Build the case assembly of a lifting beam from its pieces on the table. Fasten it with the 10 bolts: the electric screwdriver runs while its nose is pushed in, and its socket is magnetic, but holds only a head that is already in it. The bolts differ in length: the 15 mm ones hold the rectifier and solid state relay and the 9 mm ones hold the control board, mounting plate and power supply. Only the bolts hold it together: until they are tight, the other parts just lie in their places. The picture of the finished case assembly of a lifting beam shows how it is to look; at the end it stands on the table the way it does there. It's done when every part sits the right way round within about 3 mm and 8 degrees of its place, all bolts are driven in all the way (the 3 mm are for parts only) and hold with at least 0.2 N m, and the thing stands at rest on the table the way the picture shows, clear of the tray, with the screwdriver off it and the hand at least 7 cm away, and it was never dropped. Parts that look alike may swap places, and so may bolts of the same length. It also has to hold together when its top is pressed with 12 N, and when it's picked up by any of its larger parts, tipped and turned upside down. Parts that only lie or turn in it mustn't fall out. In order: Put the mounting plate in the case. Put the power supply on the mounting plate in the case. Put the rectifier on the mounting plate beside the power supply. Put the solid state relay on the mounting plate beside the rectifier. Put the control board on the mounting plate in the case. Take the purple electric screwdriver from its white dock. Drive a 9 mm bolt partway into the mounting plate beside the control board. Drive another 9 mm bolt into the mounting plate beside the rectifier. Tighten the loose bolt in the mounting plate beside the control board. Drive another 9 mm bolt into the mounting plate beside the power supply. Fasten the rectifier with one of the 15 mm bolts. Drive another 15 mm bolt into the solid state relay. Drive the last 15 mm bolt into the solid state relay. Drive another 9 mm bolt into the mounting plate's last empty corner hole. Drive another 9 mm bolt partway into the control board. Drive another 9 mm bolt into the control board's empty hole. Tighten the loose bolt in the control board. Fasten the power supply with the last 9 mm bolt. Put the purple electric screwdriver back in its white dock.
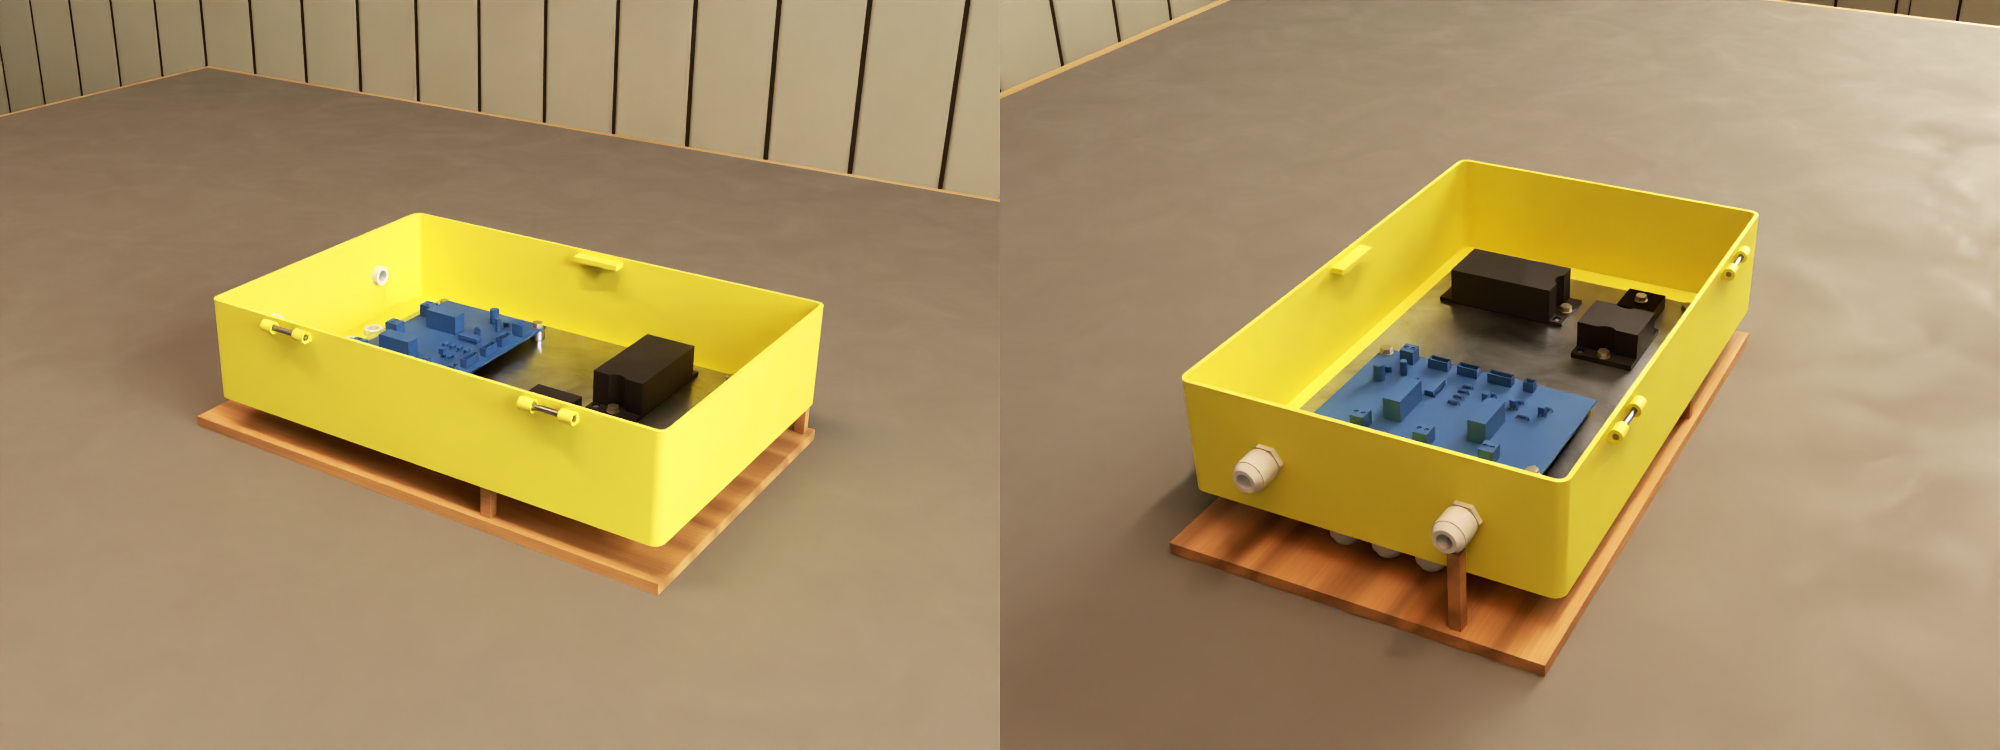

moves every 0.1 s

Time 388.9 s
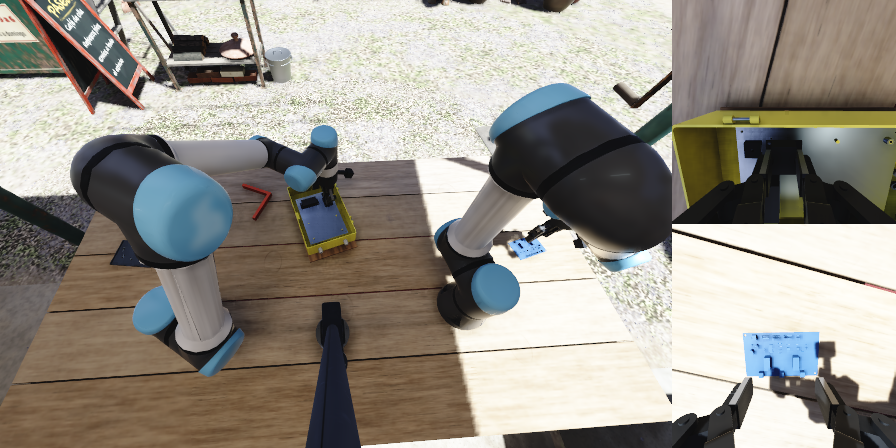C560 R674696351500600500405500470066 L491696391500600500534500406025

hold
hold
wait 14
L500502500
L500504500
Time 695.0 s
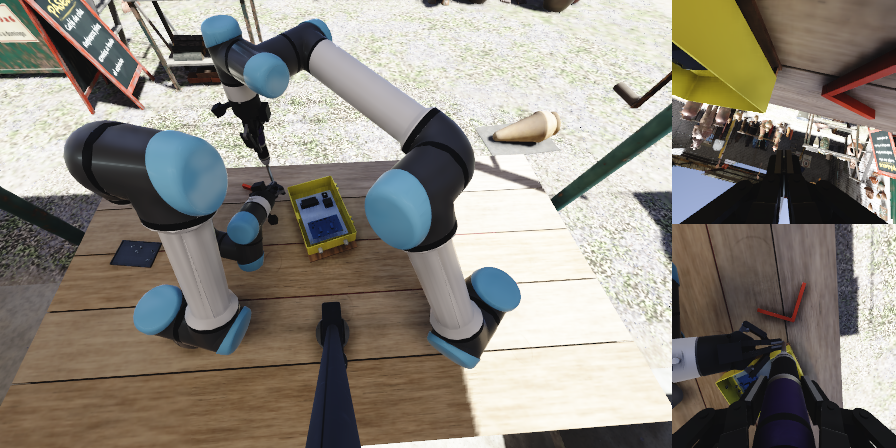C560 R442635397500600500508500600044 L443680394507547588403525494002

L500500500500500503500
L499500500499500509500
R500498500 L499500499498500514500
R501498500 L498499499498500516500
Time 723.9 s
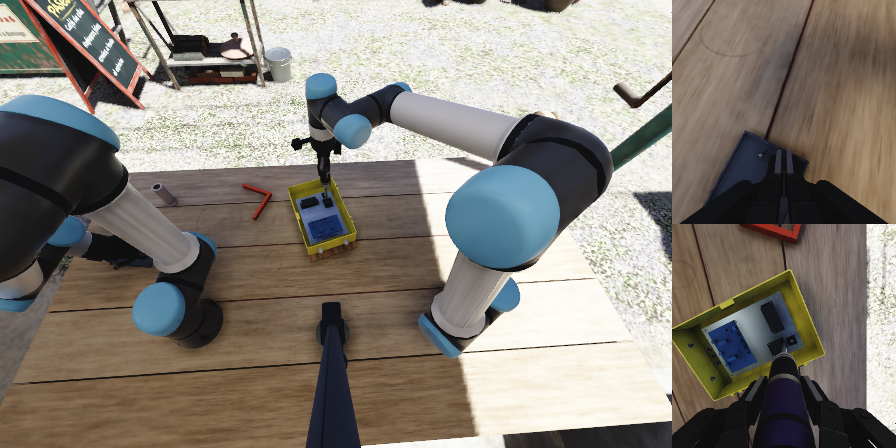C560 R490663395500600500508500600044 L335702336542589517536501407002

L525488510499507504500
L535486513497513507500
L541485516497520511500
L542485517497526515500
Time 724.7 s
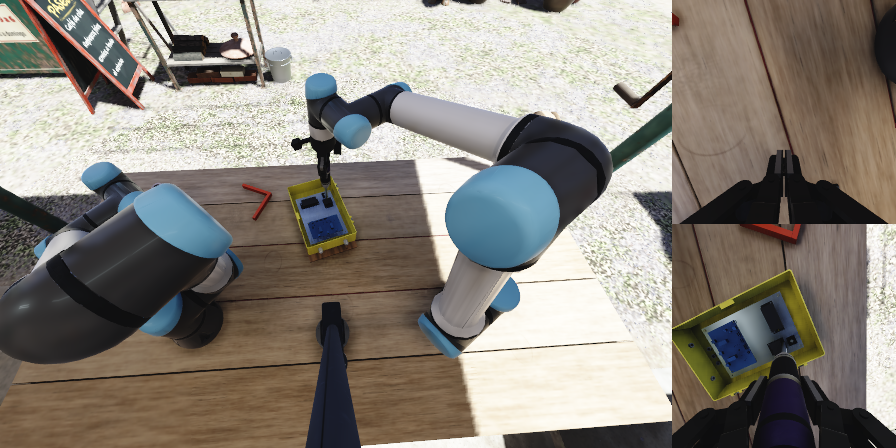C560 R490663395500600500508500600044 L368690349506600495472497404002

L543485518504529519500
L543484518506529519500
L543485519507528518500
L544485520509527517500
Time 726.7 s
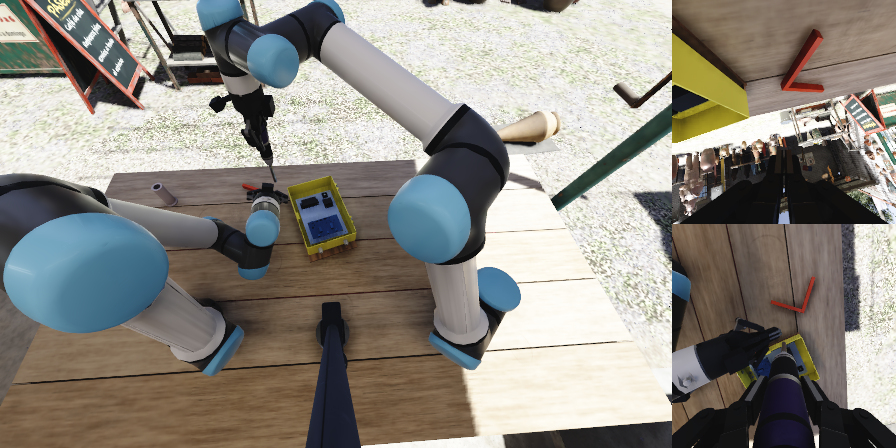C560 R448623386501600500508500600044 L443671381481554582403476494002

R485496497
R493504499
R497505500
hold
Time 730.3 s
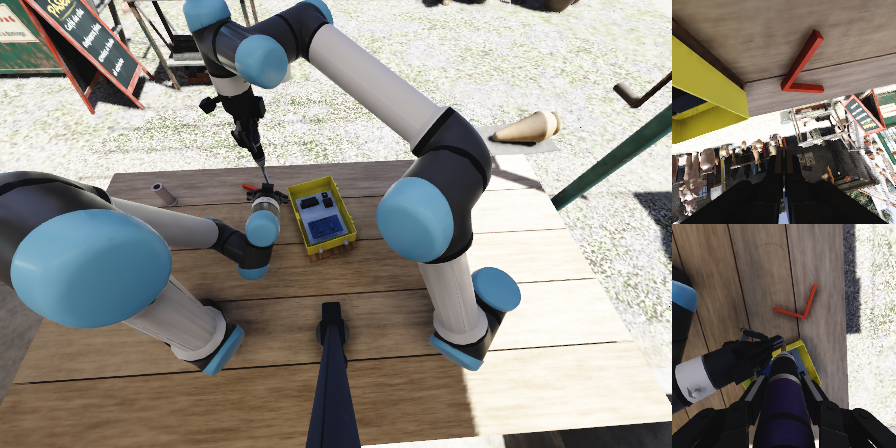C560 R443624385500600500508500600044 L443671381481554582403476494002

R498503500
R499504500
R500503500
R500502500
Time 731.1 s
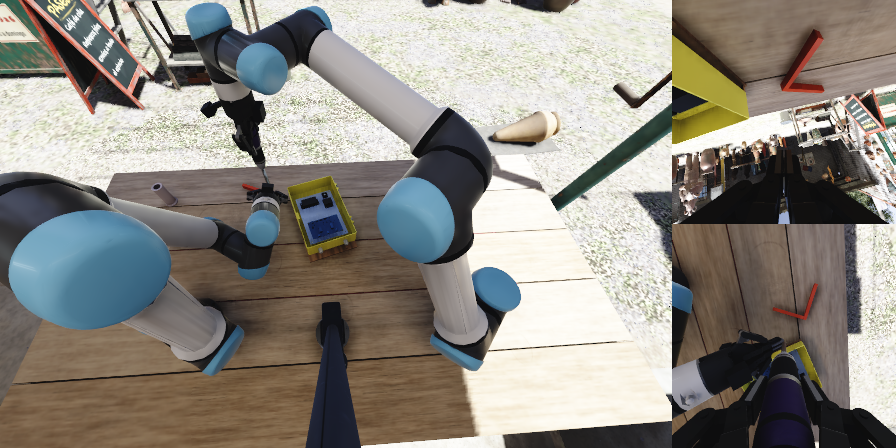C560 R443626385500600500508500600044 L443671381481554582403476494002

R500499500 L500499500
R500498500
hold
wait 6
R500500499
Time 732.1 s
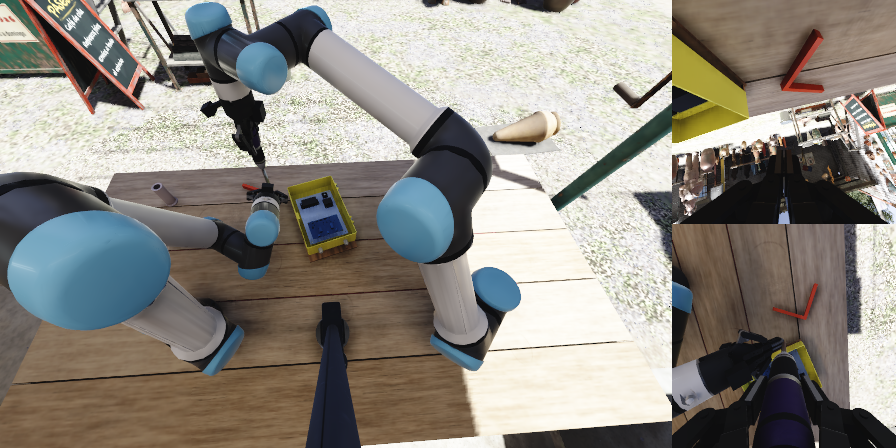C560 R443626385500600500508500600044 L443671381481554582403476494002

hold
R501500499
R502500500
R503499500
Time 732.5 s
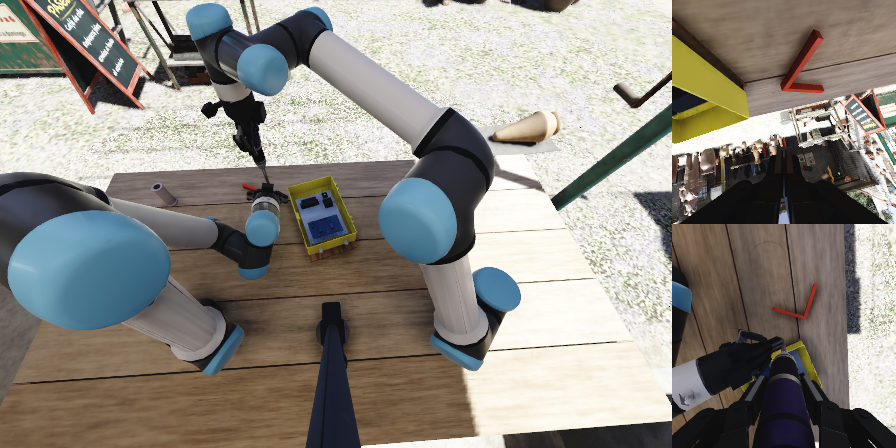C560 R443626385500600501508499600044 L443671381481554582403476494002

R502499500
R502499500
hold
hold
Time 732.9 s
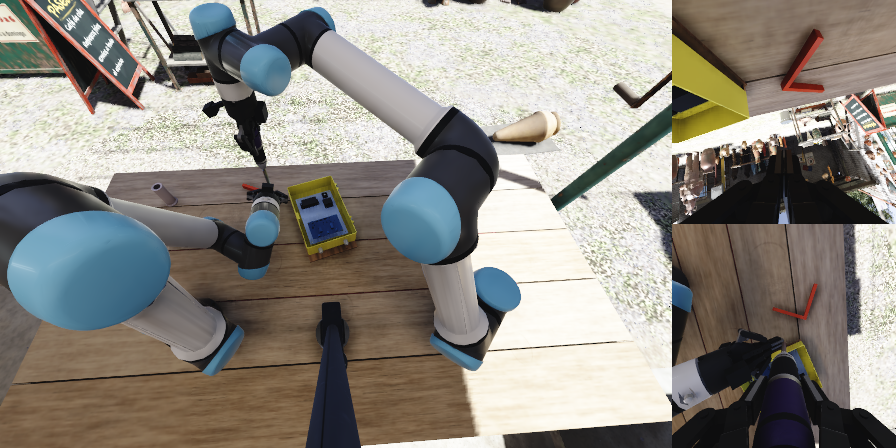C560 R444626385499600500509500600044 L443671381482554582403476494002

R501500499 L500500500500500498500
L501500500500500492500
R499499499 L501500500501500486500
L501500500501500484500
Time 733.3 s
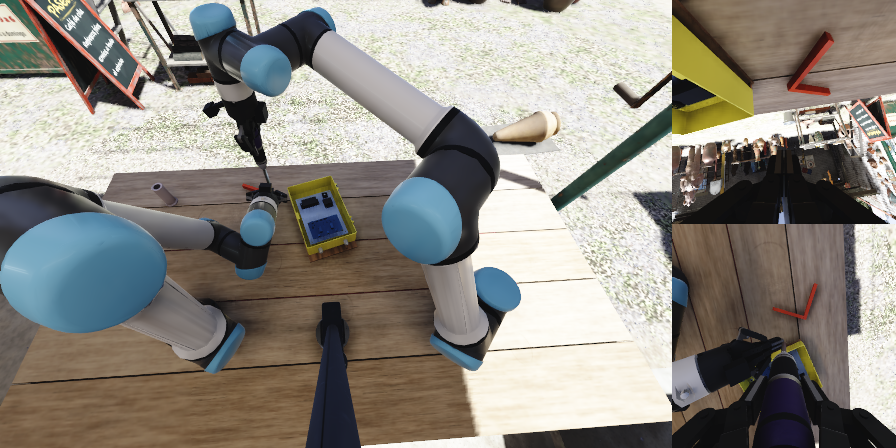C560 R444626385499600500509500600044 L443671381488555582401487494002

R498500500 L501500500501500486500
R499499500
L500500501500500498500
L500500500
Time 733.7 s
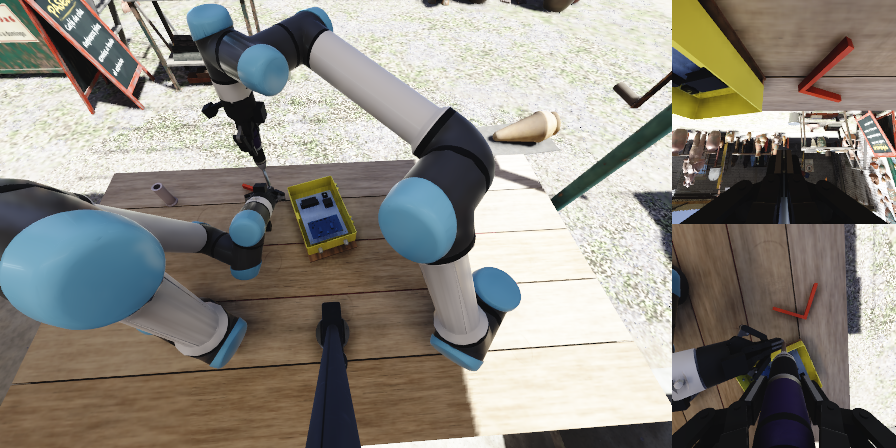C560 R443627385500600500508500600044 L444671381495556583400500494002

hold
L500500500
hold
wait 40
L500501501500500500514
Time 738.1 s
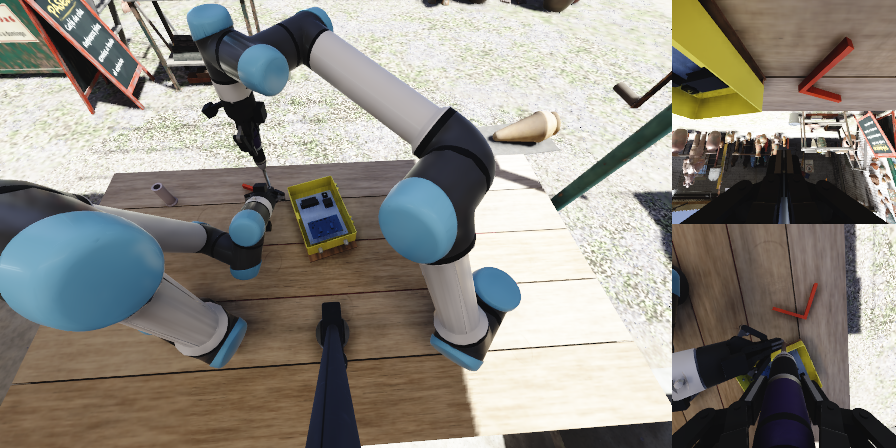C560 R443627385500600500508500600044 L444671381495556583400500494002

L500501501500500500507
hold
hold
hold
hold
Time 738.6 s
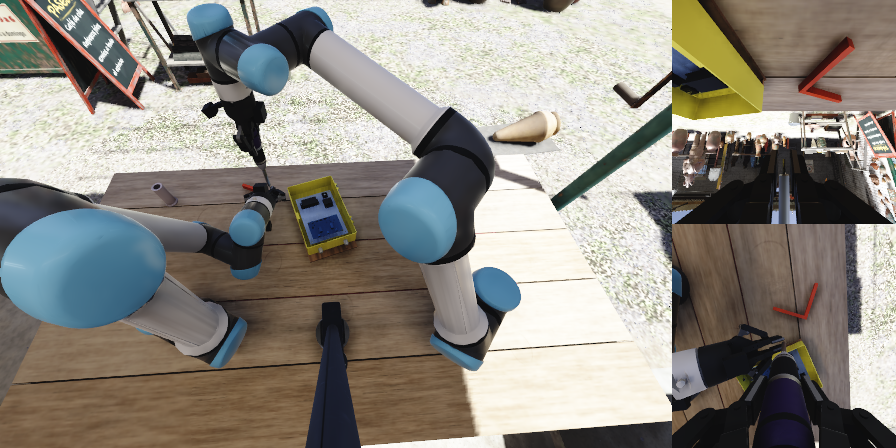C560 R443627385500600500508500600044 L444671381495556583400500494013

L500499499
L500497493
L501495486
L501490485
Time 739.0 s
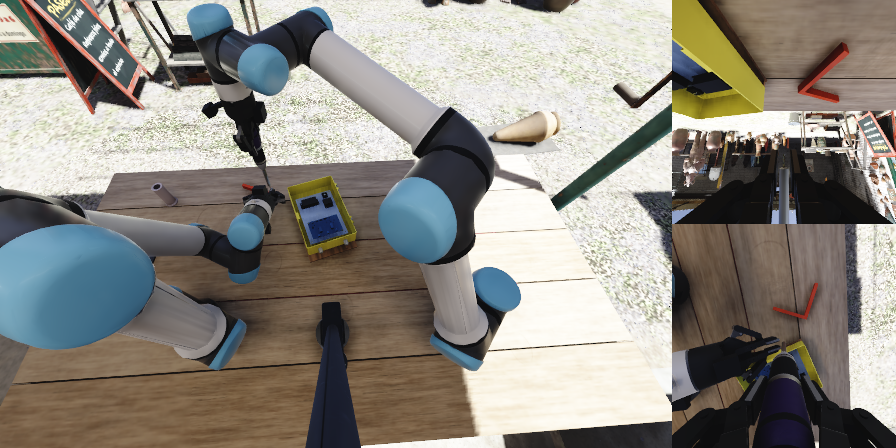C560 R443627385500600500508500600044 L444669377495556583400500494013

L500486488499499500500
R501496500 L497486492
R502493500 L493489495498498500500
R508496500 L484496496497496500500
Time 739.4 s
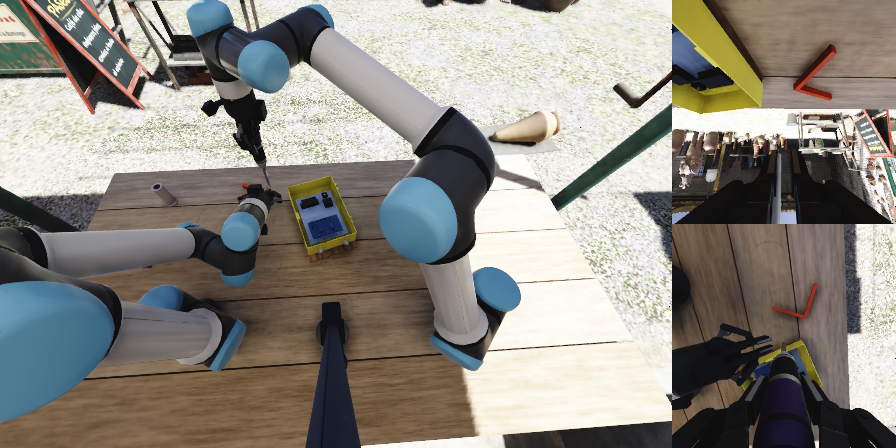C560 R444625385500600500508500600044 L442664374493557582400500491013

R515502500 L474502493496494500496
R526508501 L463509490492488499500
R535512502 L455514487488483497500
R541515502 L451516485487480496500
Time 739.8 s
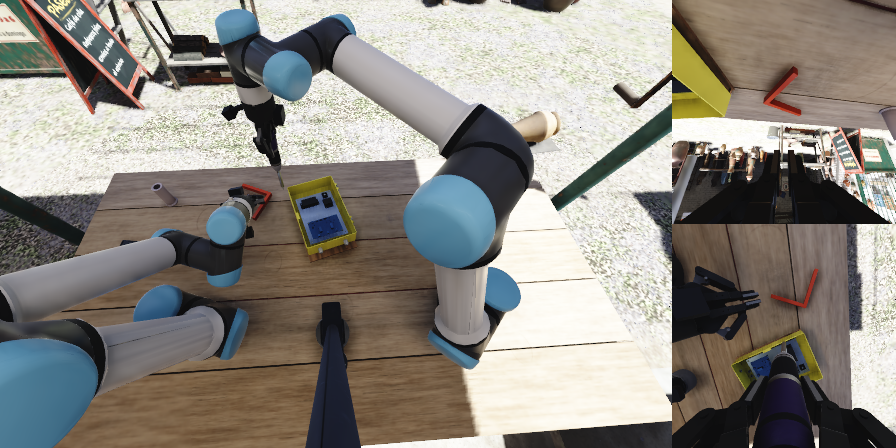C560 R456630385500600500508500600044 L425668370480568571404501473008

R543517501 L450517484486478496492
R544518502 L451517484486477495500
R544518502 L452517484487477493500
R544520502 L451517485488477492500
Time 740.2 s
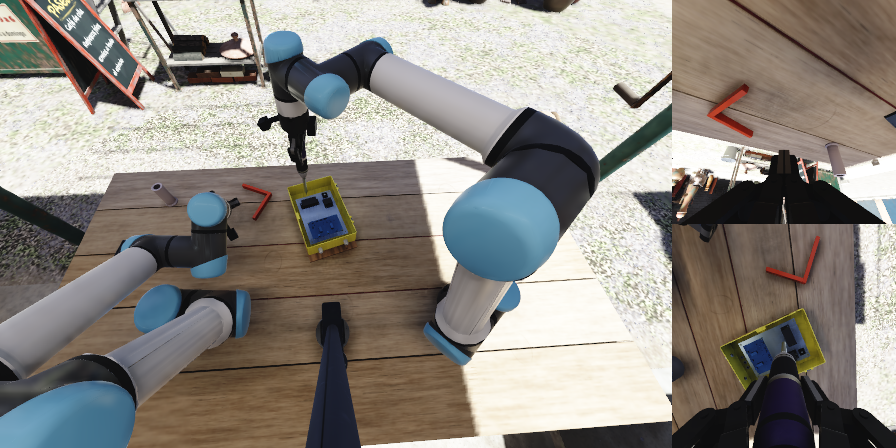C560 R476639386499600500508500600044 L403676363468582548418502443000

R543521502 L451517485488477491500
R538521502 L451518485489476490500
R531521501 L451518485490476489500
R520520500 L452517485491476489500
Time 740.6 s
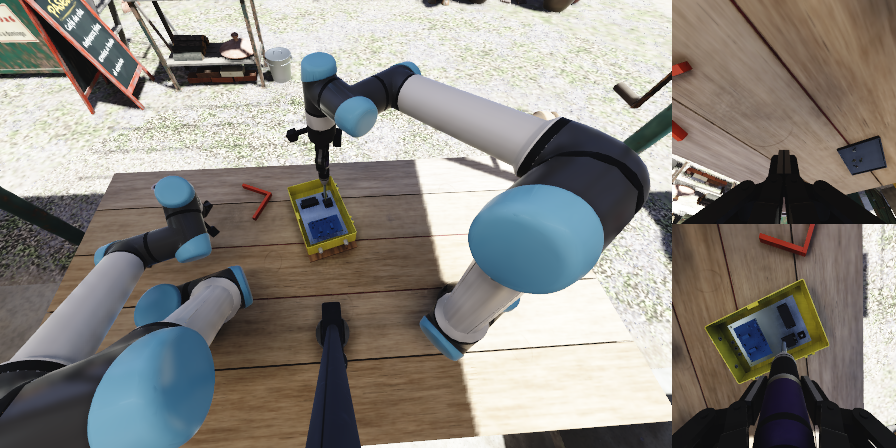C560 R491649387500600500509500600044 L382684357470593523443502418000

R511519500 L452517484492476488500
R504517501 L452517485493476487500
R501514501 L452518485494475486500
R501508500 L453517486496475487500
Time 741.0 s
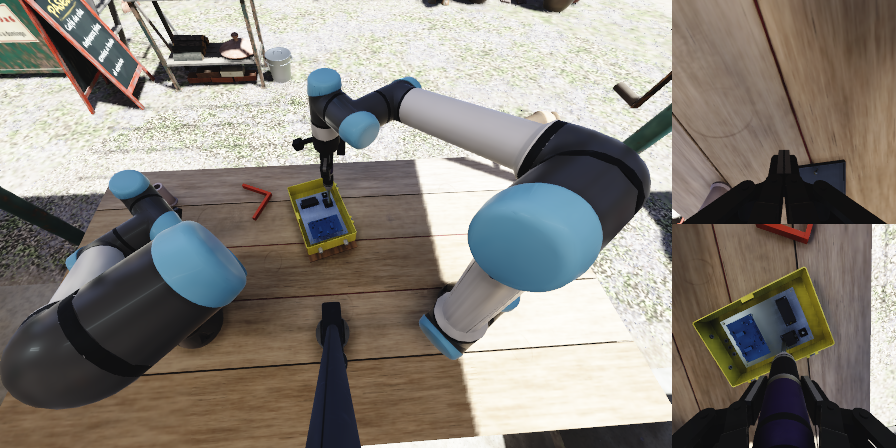C560 R493656387500600500508500600044 L362692350485599505477502403000

R500502500 L453517487497476487500
L454518487498480489500
L456519488498485492500
L464517490499491496500
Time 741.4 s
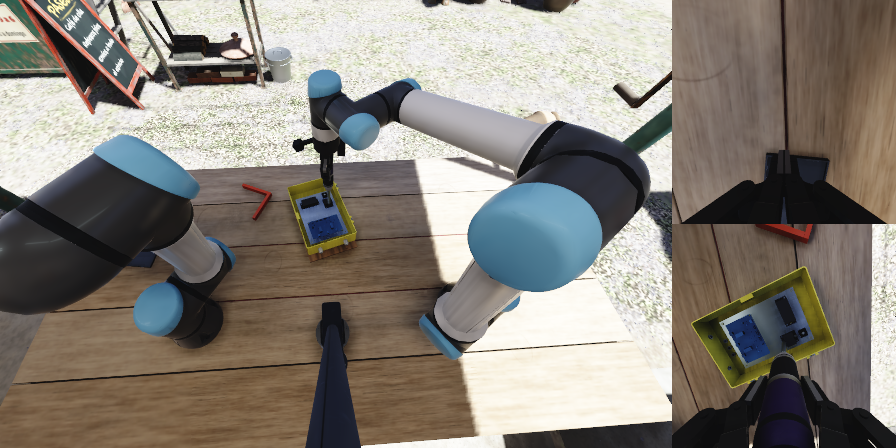C560 R493656387500600500508500600044 L342700344501600500505500400000

L475515493
L487513497
L496512499500500501500
L500508500
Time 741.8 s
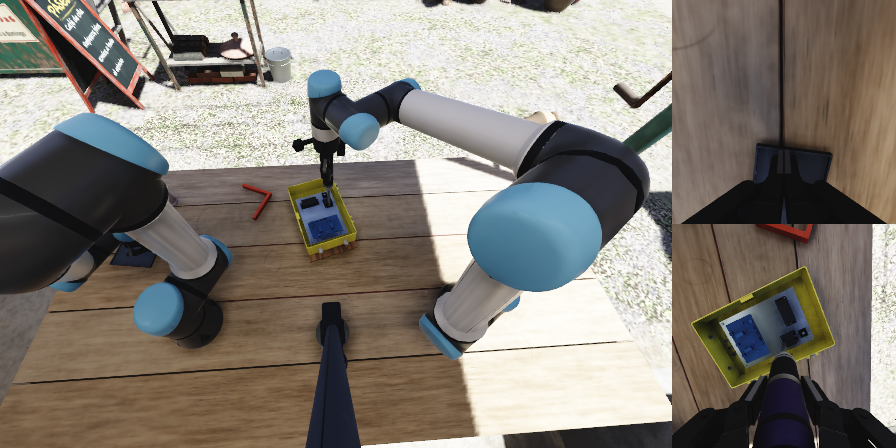C560 R493656387500600500508500600044 L337705343501600500507500400000

hold
hold
hold
hold
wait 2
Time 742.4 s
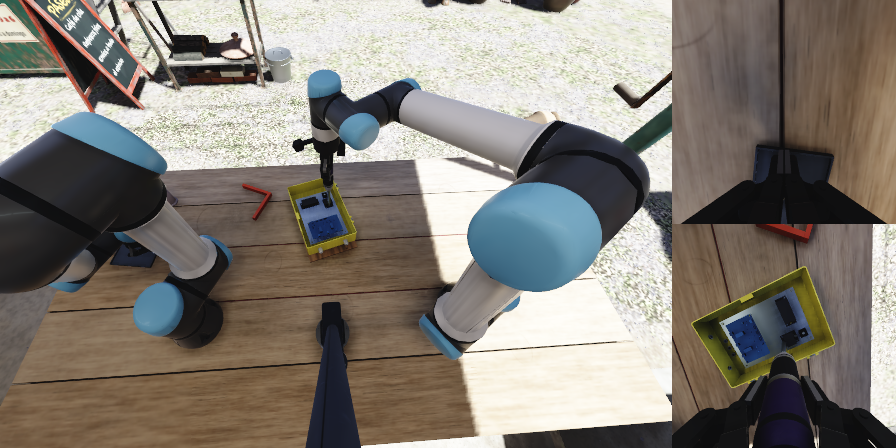C560 R493656387500600500508500600044 L338705343500600500506500400000

hold
hold
hold
hold
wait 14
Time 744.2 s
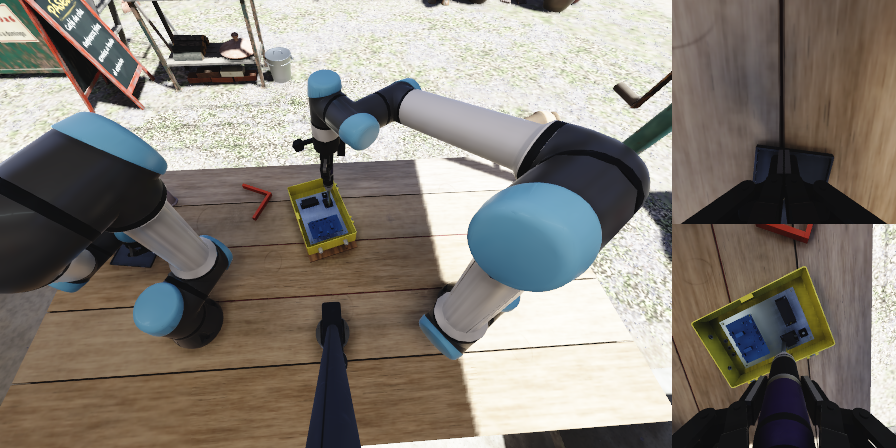C560 R493656387500600500508500600044 L338705343500600500506500400000

hold
hold
hold
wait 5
R500500500
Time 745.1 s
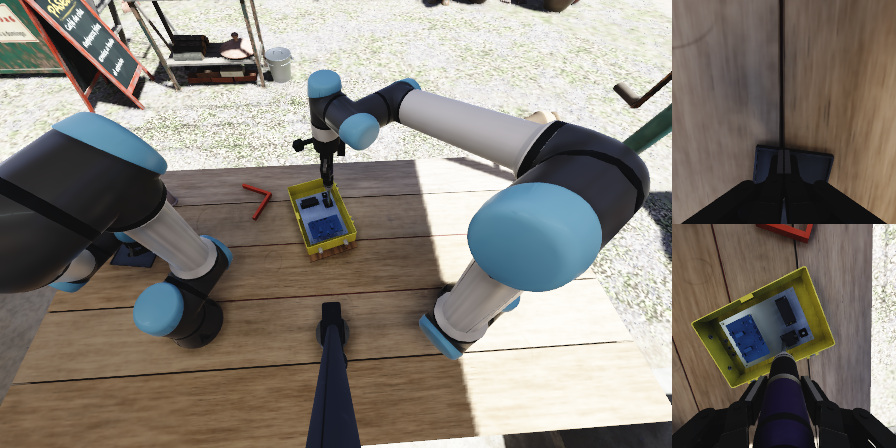C560 R493656387500600500508500600044 L338705343500600500506500400000

R500502500
R500503500
R500503500
R500502500
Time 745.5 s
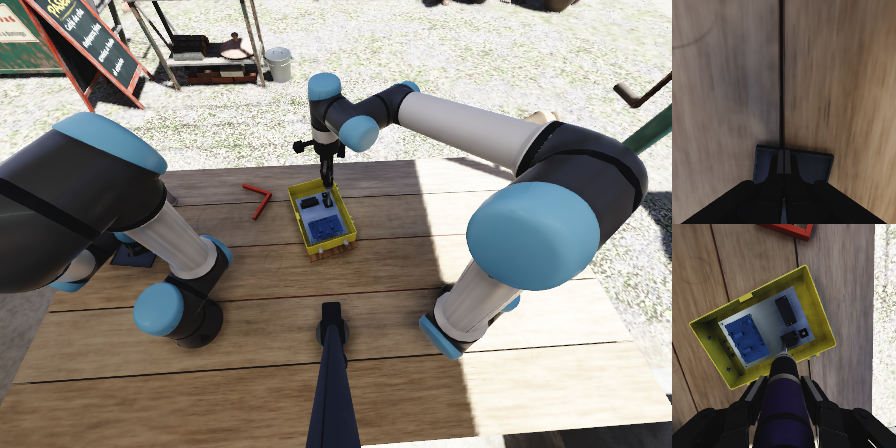C560 R493658387500600500508500600044 L338705343500600500506500400000

R500502500
R500503500
R500504500
R500503500
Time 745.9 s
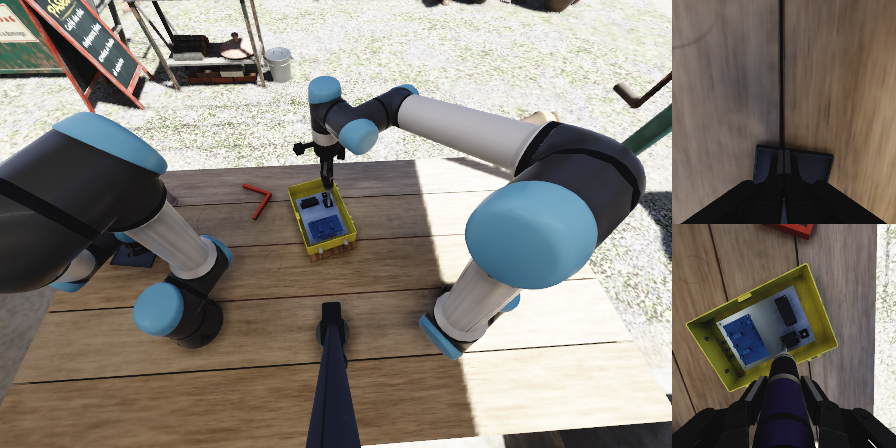C560 R493660387500600500508500600044 L338705343500600500506500400000

R500503500
R500502500
R500499500
hold
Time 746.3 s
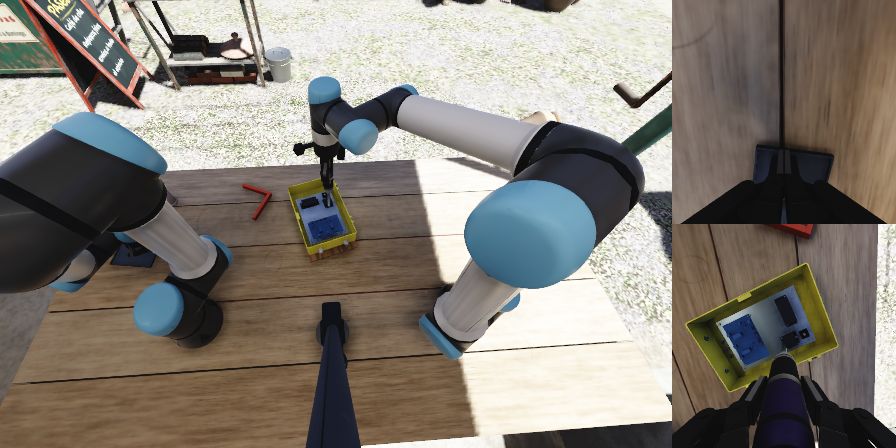C560 R493660387500600500508500600044 L338705343500600500506500400000

hold
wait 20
R501499501
R502500501
R502500502
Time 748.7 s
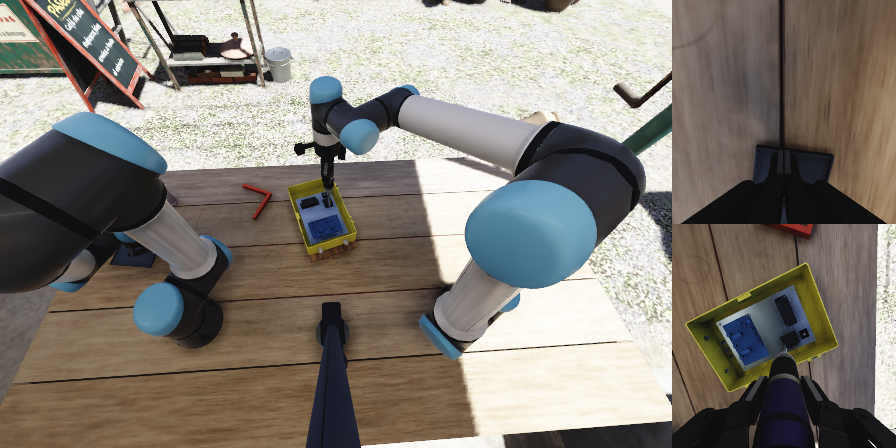C560 R493660387499600500508501600044 L338705343500600500506500400000

R500500502
R498500501
hold
R498501499
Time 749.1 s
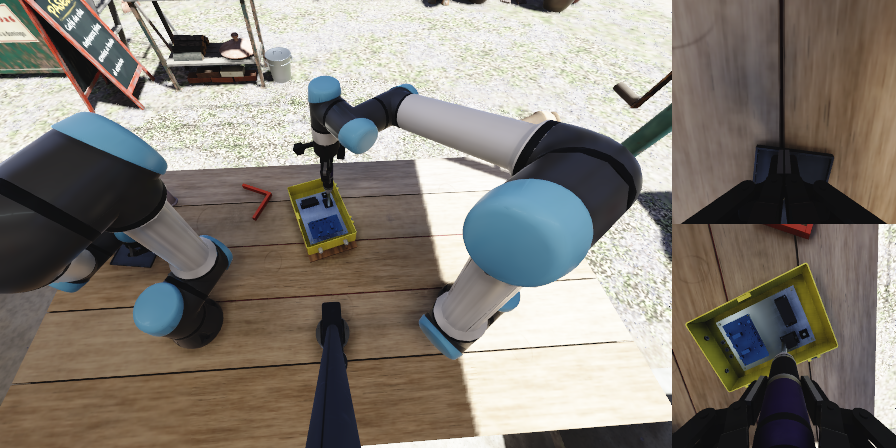C560 R493660388500600499508501600044 L338705343500600500506500400000

R499501498
R500500498
R501500498
R502500499
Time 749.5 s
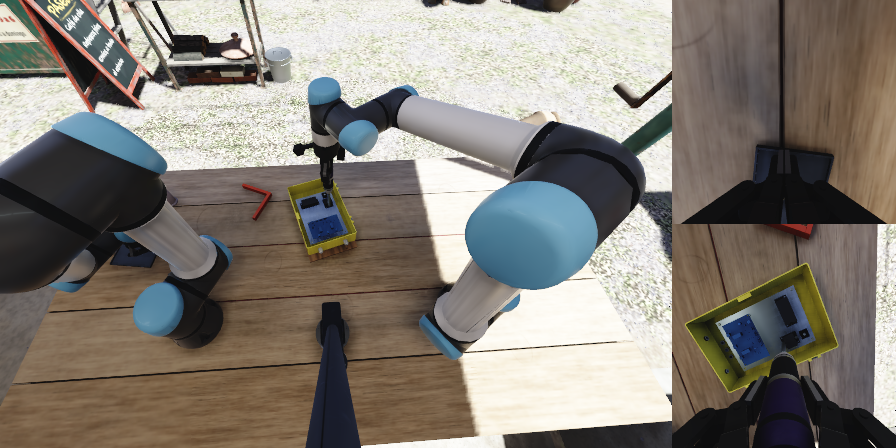C560 R493660387500600501508499600044 L338705343500600500506500400000

R502500500
hold
R501500501
R500500501
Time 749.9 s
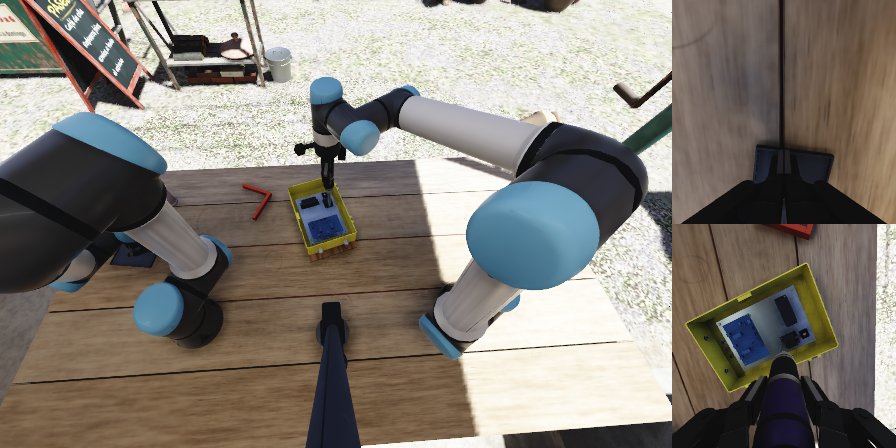C560 R493660387499600500508500600044 L338705343500600500506500400000

R499500501
hold
hold
hold
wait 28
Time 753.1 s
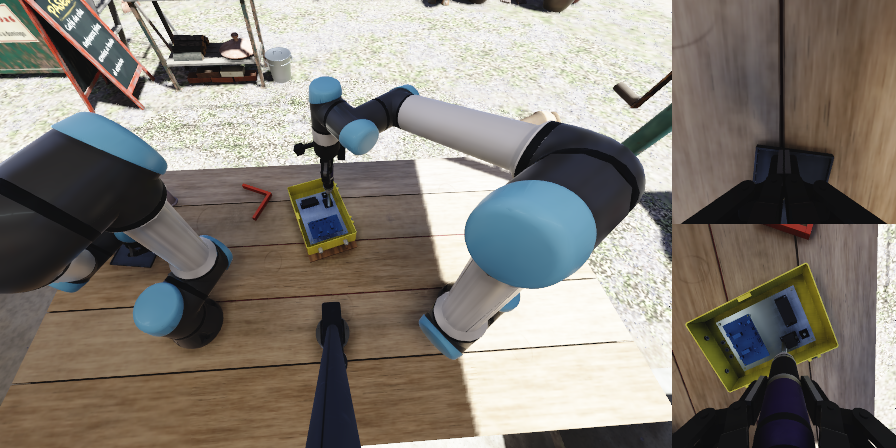C560 R493660387500600500508500600044 L338705343500600500506500400000

L500501500
R500502500 L500503500
R500504500 L500504500
R500505500 L499505499
